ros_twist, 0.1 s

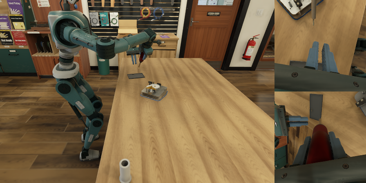R 499 -199 272, -1 63 -78, 29 -74 -60, 36. L 478 -32 165, 0 -59 -81, -99 11 -7, 9. Base. Camera 204 -1240 605, 21 84 -50, 97 -23 1

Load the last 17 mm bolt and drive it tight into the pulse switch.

right_twist: {linear: {x: 0.185, y: -0.055, z: 0.060}, angular: {x: -1.04, y: -0.02, z: 0.01}}
right_gripper: {position: 0.000}
left_twist: {linear: {x: 0.025, y: 0.103, z: -0.077}, angular: {x: 0.47, y: -0.58, z: -0.95}}
left_gripper: {position: 0.010}
cmd_vel: {linear: {x: 0.000, y: 0.000}, angular: {z: 0.00}}
